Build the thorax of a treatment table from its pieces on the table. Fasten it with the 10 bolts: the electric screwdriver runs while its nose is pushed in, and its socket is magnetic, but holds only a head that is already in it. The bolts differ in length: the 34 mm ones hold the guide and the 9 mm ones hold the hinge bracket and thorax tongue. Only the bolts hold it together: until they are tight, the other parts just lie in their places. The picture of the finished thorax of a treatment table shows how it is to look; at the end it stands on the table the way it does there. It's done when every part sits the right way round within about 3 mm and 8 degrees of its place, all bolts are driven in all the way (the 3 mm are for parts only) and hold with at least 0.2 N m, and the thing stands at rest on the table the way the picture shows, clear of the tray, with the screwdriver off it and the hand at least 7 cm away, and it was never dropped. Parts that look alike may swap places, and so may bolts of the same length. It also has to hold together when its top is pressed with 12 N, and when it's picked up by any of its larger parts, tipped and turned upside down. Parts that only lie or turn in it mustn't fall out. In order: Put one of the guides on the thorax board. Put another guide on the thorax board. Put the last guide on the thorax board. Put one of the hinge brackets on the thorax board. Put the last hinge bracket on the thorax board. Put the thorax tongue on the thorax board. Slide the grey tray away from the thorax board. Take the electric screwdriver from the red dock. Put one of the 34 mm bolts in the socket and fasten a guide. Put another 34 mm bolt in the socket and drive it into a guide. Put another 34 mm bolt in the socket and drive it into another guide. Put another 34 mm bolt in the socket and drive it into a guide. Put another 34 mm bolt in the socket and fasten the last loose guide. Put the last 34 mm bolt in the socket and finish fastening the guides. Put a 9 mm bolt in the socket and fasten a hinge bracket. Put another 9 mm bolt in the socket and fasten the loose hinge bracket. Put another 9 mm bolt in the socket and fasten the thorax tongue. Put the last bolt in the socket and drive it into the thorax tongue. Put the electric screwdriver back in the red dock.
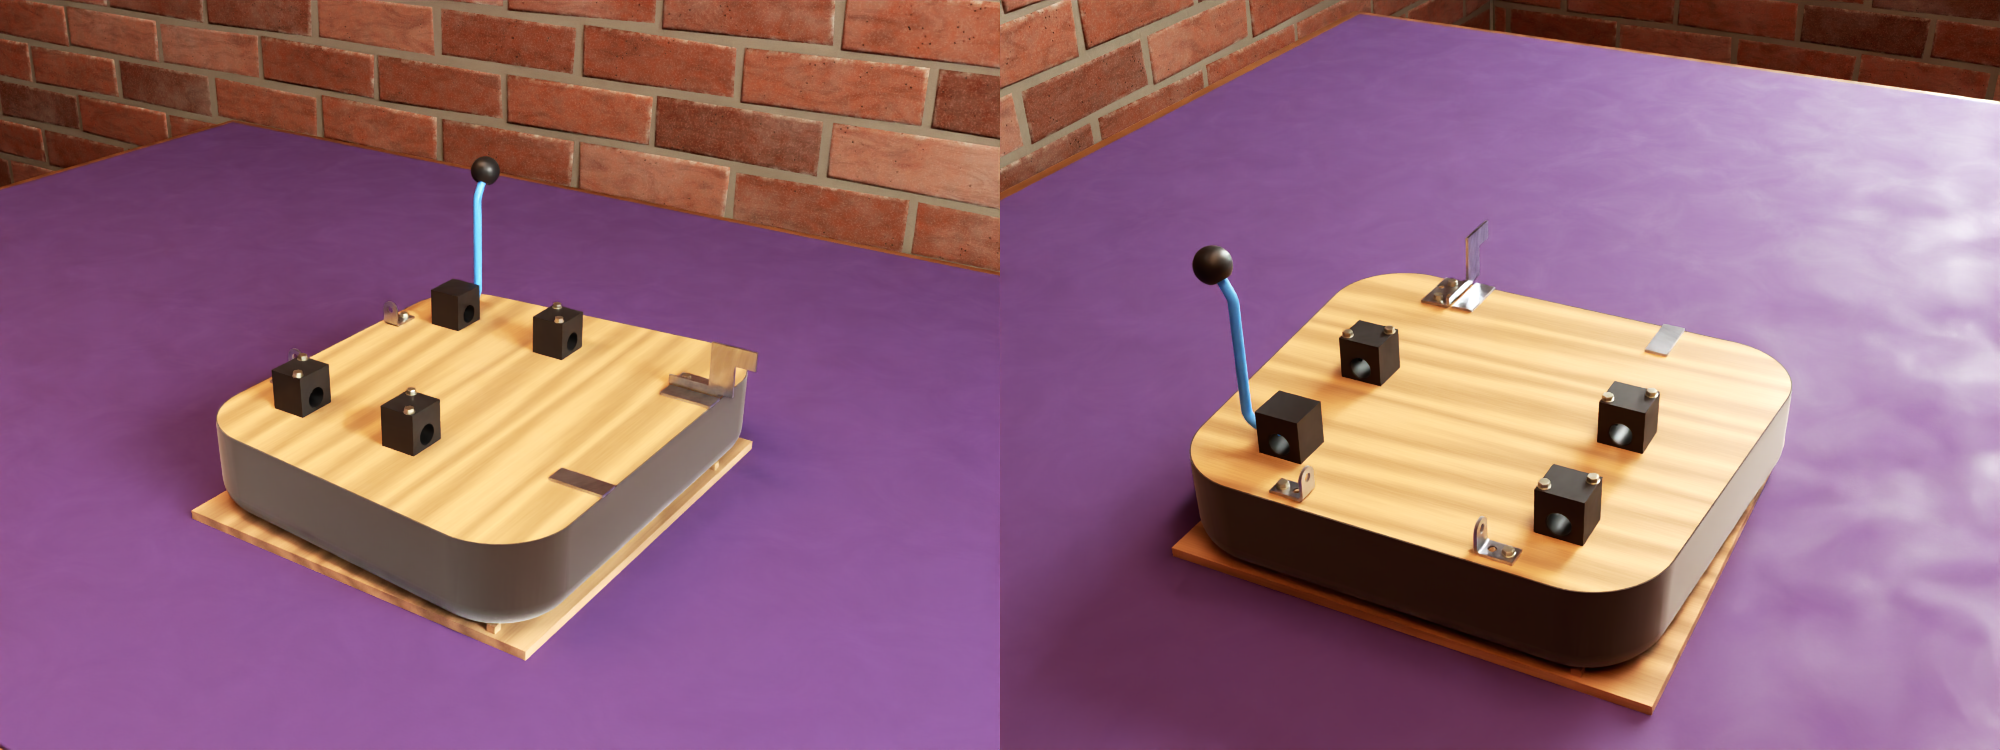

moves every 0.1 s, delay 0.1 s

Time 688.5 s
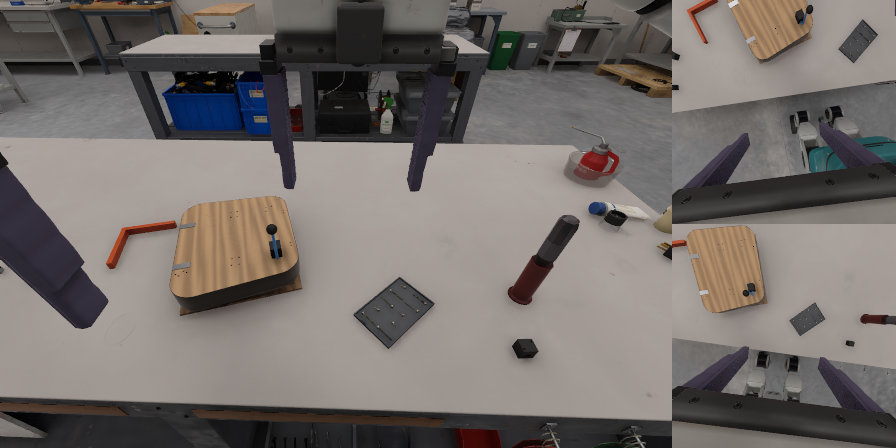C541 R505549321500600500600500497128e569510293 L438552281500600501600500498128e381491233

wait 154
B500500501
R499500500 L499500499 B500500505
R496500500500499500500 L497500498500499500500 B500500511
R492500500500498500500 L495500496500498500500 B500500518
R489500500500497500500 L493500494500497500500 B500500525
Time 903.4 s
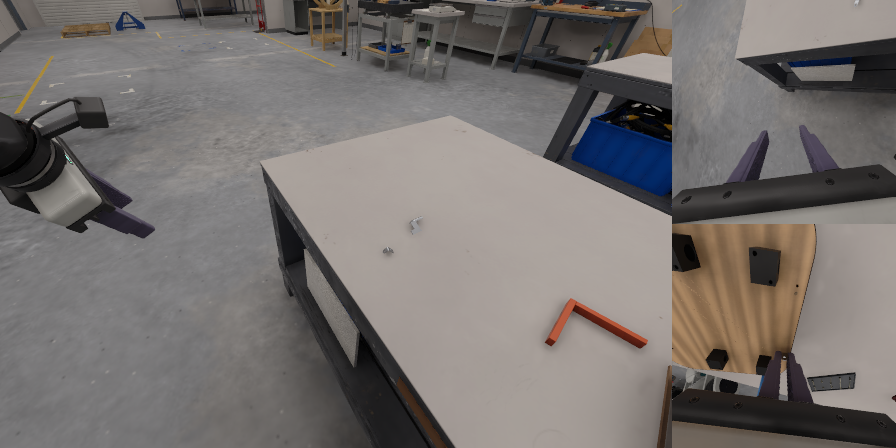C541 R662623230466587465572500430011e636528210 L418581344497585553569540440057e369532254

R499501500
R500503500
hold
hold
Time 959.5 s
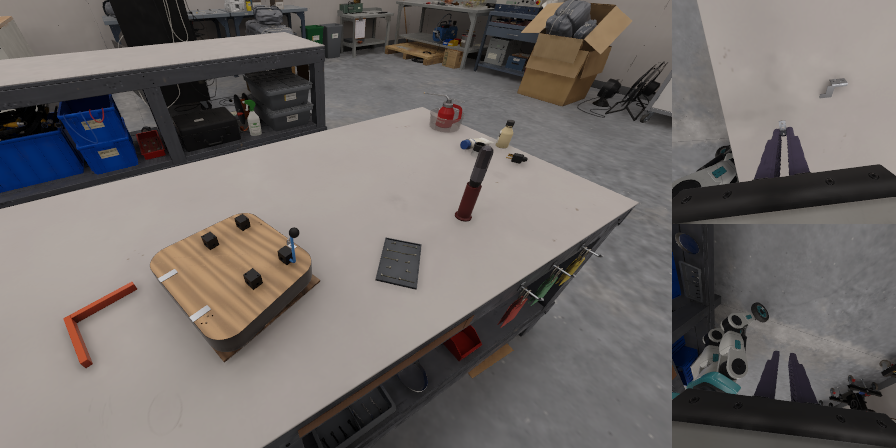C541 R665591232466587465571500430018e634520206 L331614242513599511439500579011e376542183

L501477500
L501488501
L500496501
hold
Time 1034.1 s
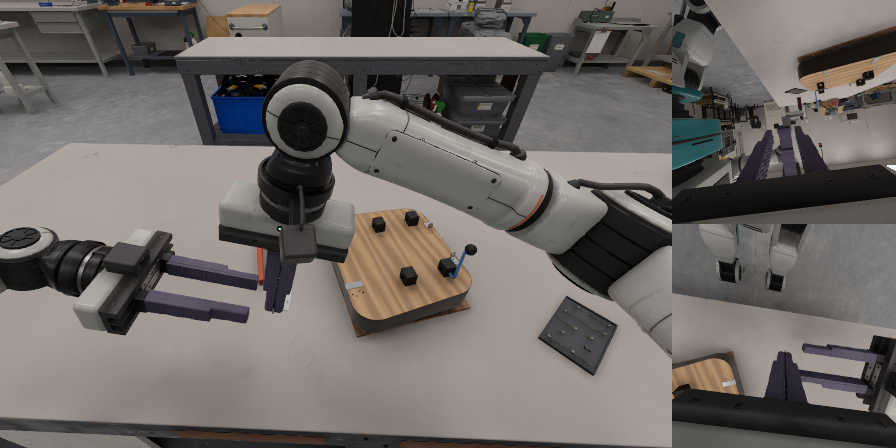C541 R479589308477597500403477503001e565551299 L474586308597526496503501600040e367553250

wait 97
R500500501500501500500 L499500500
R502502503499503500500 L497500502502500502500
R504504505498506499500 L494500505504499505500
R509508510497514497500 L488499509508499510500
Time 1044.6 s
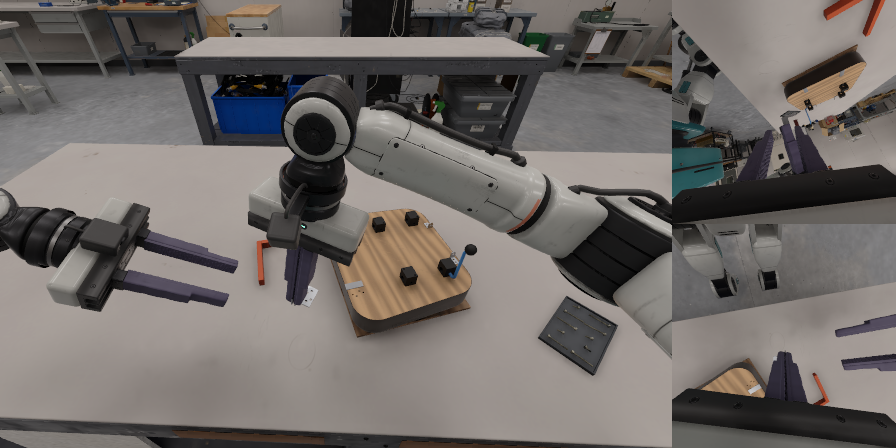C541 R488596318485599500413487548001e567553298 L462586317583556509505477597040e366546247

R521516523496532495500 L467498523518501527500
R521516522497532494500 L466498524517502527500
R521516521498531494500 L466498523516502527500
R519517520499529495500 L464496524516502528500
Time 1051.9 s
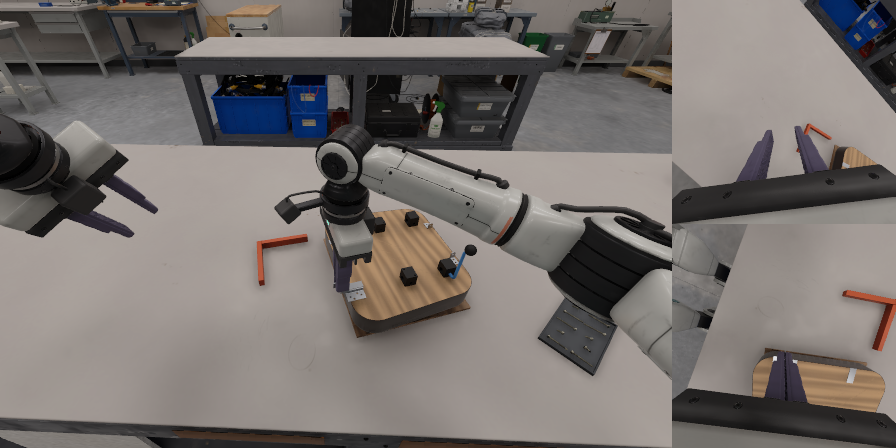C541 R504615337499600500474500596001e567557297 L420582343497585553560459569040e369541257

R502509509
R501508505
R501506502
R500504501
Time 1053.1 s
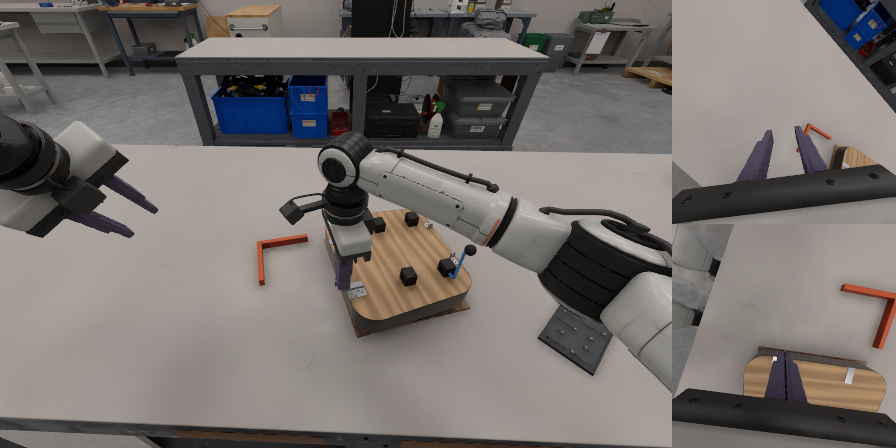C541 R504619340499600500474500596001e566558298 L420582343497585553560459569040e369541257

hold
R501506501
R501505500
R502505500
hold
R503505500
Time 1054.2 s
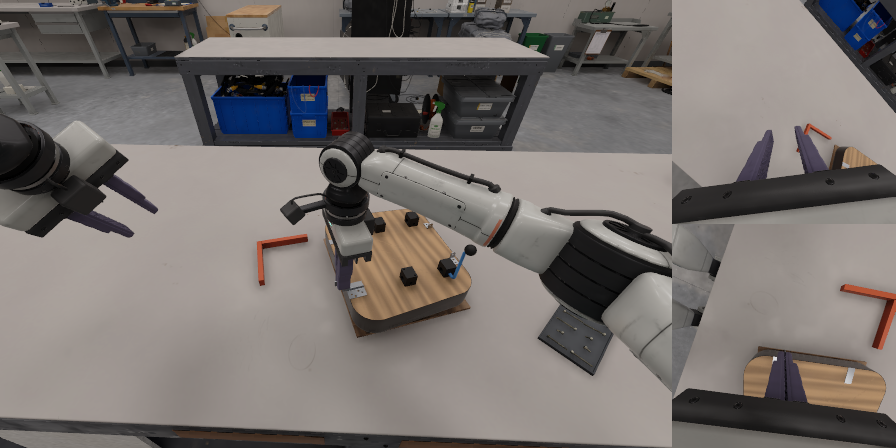C541 R504619340499600500473500596001e566559297 L420582343497585553560459569040e369541257

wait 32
R502503500
R502501501
R503500501
hold
R500501500
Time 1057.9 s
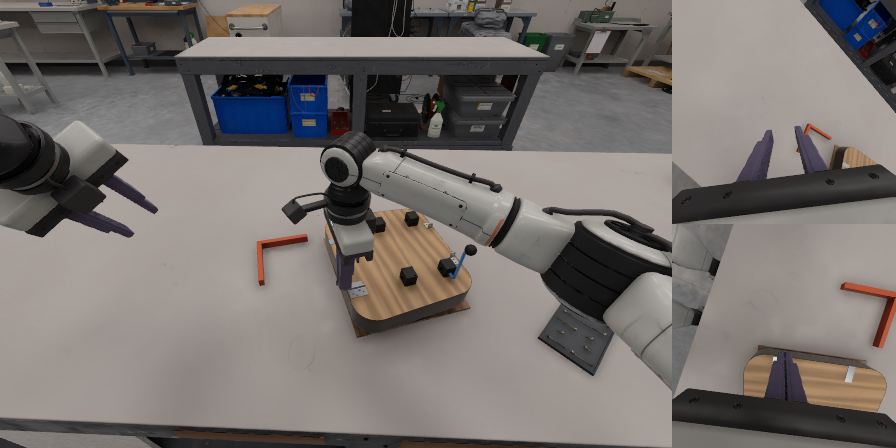C541 R505619340499600500473500596001e567558297 L420582343497585553560459569040e369541257

R500503500
R500503501
hold
hold
R500502501
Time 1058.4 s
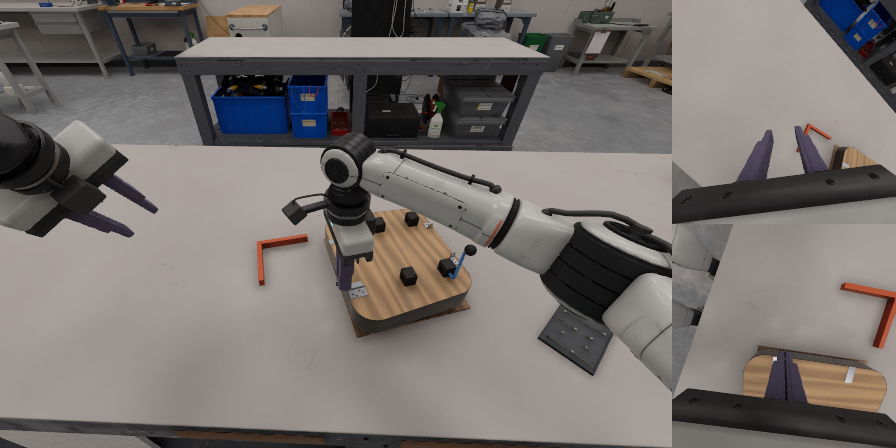C541 R505619340499600500474500596001e566559297 L420582343497585553560459569040e369541257

hold
R500502500
hold
R501502499
R502502500
hold
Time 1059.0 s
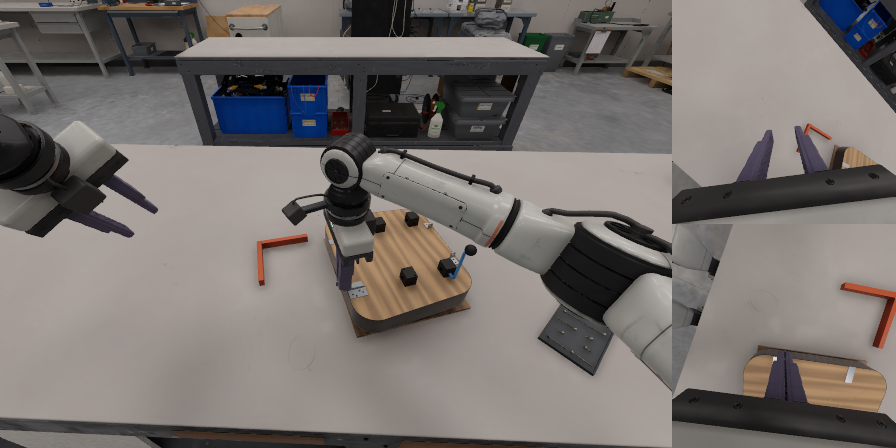C541 R505619340499600500473500596001e567559297 L420582343497585553560459569040e369541257

hold
hold
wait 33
R501502500500500499514
R501502500500500499511
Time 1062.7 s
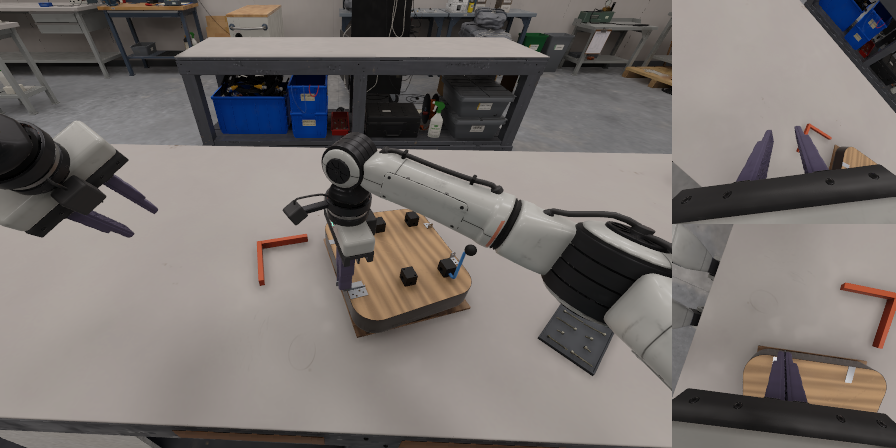C541 R505619340499600500473500596001e567559297 L420582343497585553560459569040e369541257

hold
hold
hold
hold
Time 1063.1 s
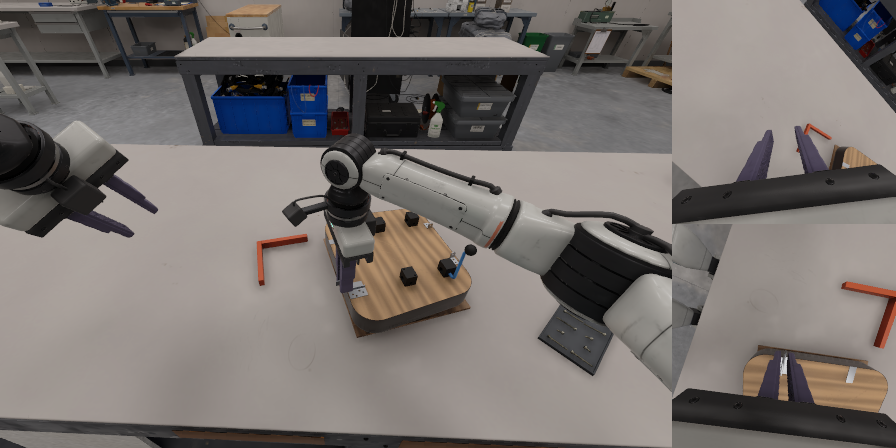C541 R505620340499600500473500596012e567559297 L420582343497585553560459569040e369541257

hold
R501499501
R501497501
R500494500
R499491499500500500517
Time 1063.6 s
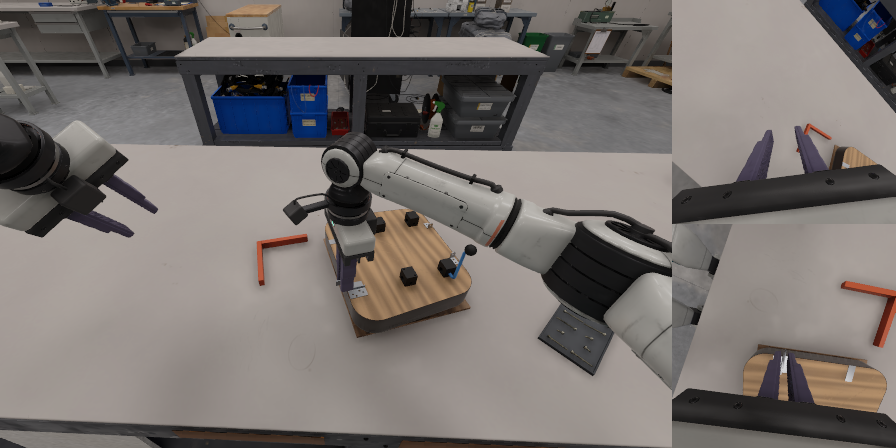C541 R505618340499600500473500596012e567558297 L420582343497585553560459569040e369541257

R500488499
R500487500500500500538
R500489500
R499492499500500500519
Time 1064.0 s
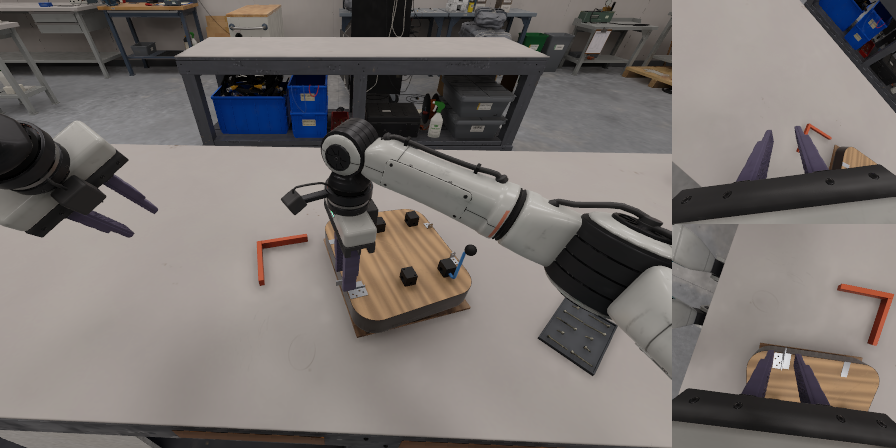C541 R505613340499600500473500596050e567556298 L420582343497585553560459569040e369541257

R499495500
hold
R500499500
hold
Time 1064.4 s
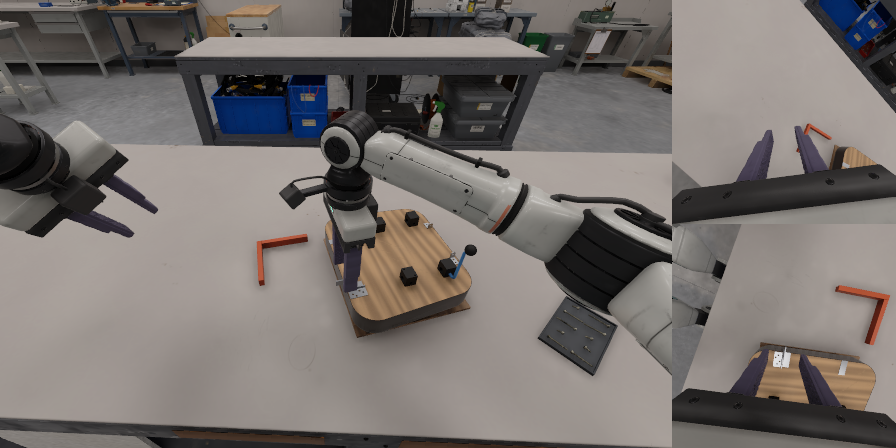C541 R505612340499600500473500596056e567555298 L420582343497585553560459569040e369541257

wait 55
R500499500
R500497500
R501491500500501500500
R503482500500503500500
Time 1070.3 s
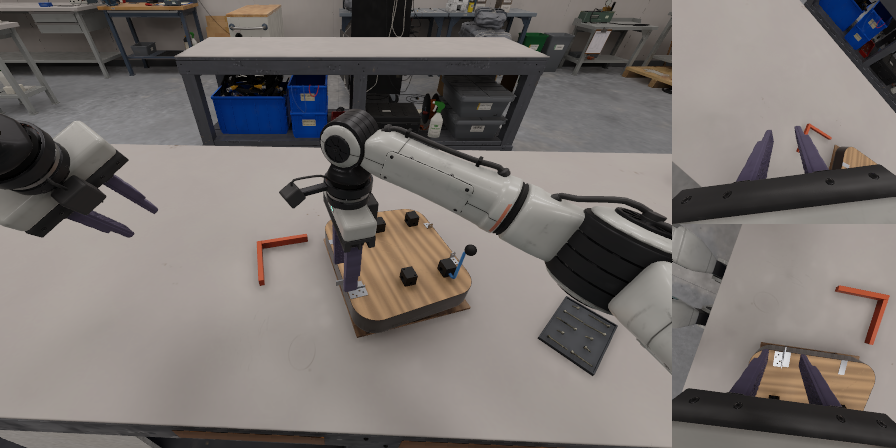C541 R505611340499600500474500596056e567554298 L420582343497585553560459569040e369541257

R508473500500505500500
R515466500500509500500e513477502
R521463498499514500500e521466501
R526465496499517500500e525467498 Le500498500
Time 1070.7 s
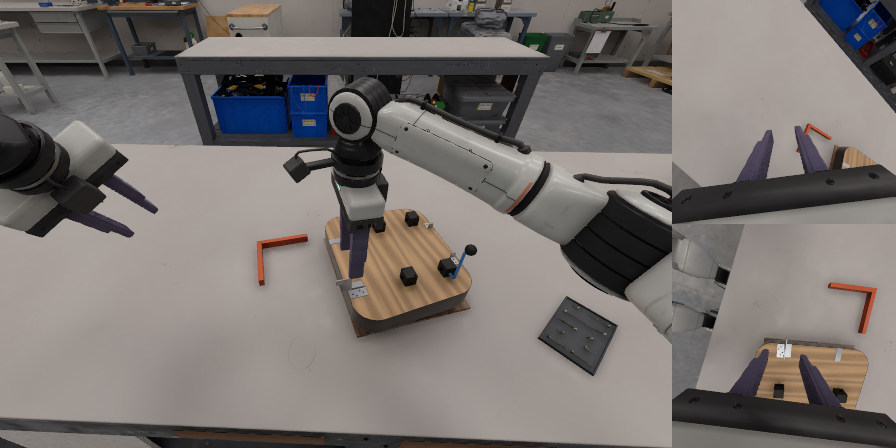C541 R510597340499600500485499599056e573544299 L420581343497585553560459569040e369541257

R528470495499518500508e527472494
R528479496500518500500
R528488497499518500518e523488493
R527493498499519500500
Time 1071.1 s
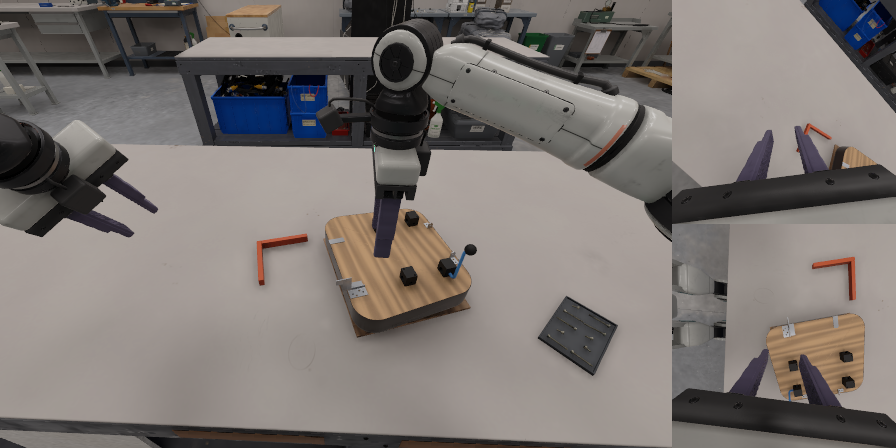C541 R522586338499600501513500599060e584535296 L420581343497585553560459569040e369541257

R527497497500519499514
R528500496499518499500
R528500497499518500510
R529501497500518500500
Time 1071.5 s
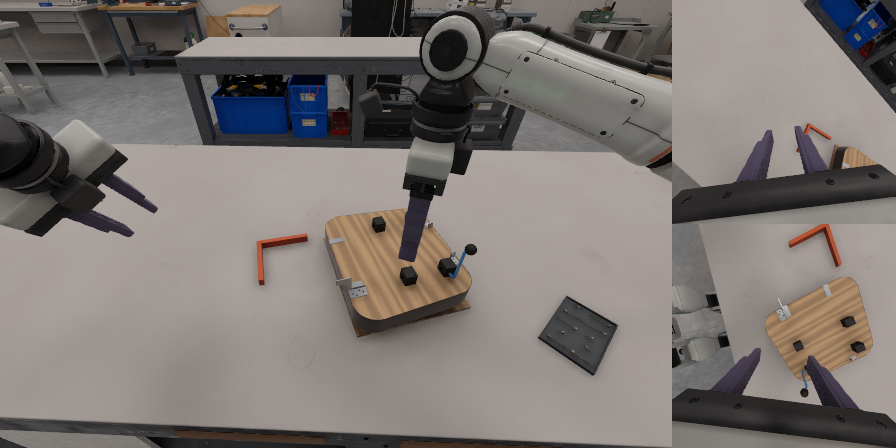C541 R535585336499600500541500591094e594535292 L420581343497585553560459569040e369541257

R529501496500518500510
R528501496499518500500e520499488
R528501497499518499510 Le500499501
R528500498500518499500
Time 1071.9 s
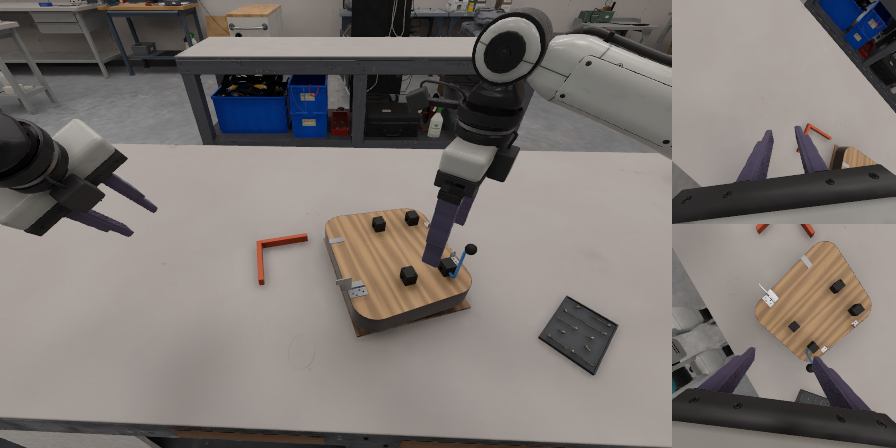C541 R548584335499600500565500576114e604534286 L420580343497585553560459569040e369540257

R528500498500518500509
R528501498500519500500
R527499498500519500504
R527499496499518500500
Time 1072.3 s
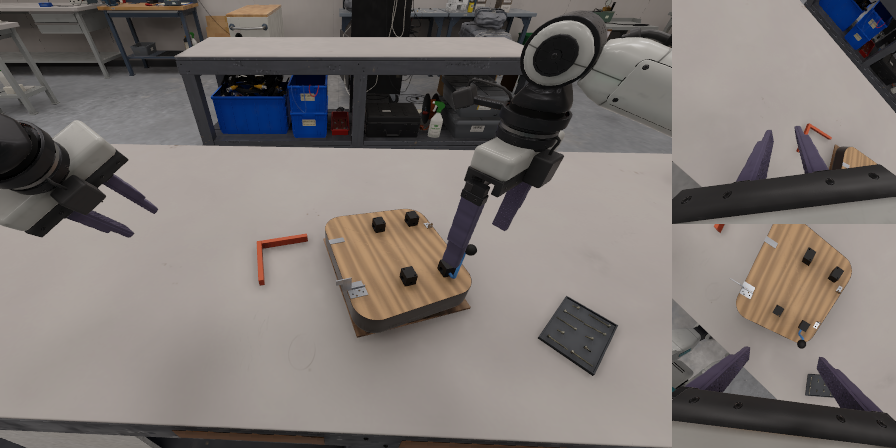C541 R560585334500600501584500554128e612536280 L420582343497585553560459569040e369540257

R528499495499518500500
R529499496500518499500
R529499496500518499500
R528499497500518500500
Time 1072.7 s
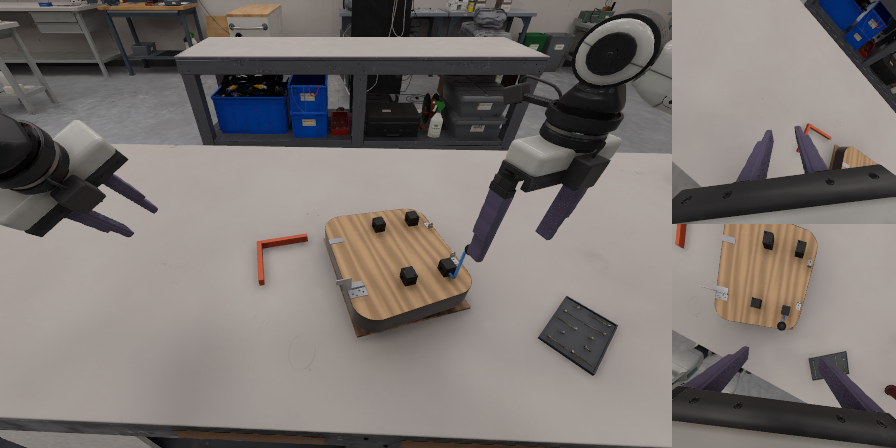C541 R573585332500600500596500529128e618536274 L420581343497585553560459569040e369540257

R528499498500518500500
R527500498500518499500
R527501498500518499500
R529501497500519500500
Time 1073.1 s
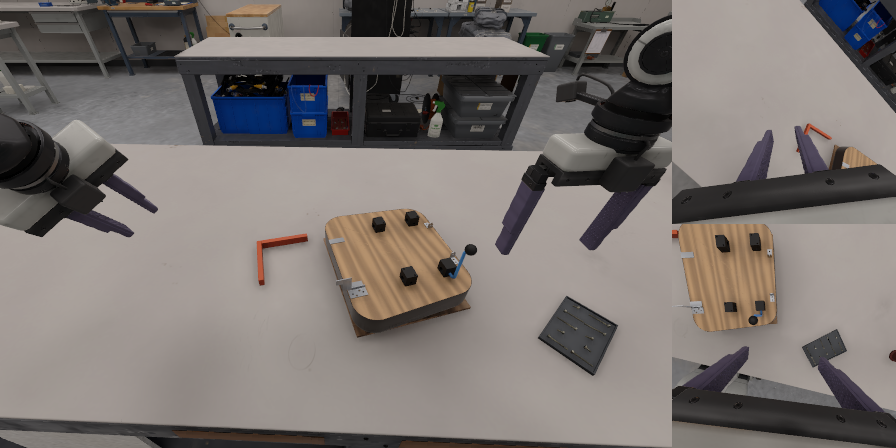C541 R585585331500600500600500501128e623537268 L420581343497585553560459569040e369540257

R530501496500519500500
R529501496500518500500
R528502497500518500500
R527504497500518500500
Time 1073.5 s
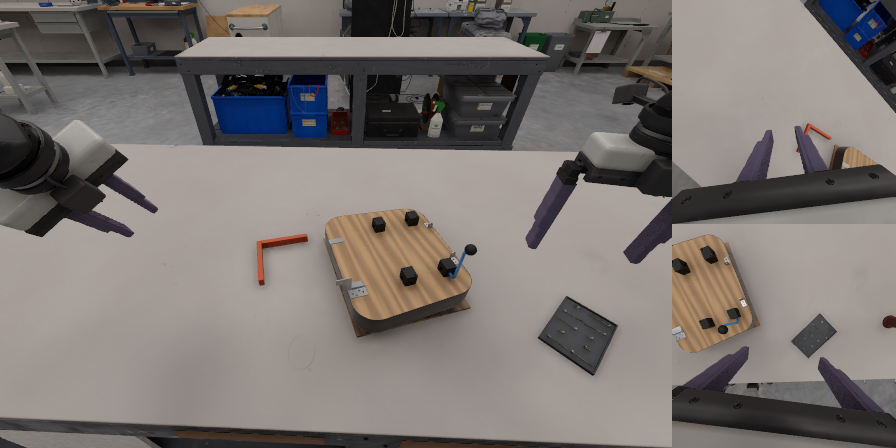C541 R598585329500600500596500472128e627538262 L420581343497585553560459569040e369540257

R526508497500517500500e507499488
R525516497500516499500
R524524497500514499500
R520534497500513500500
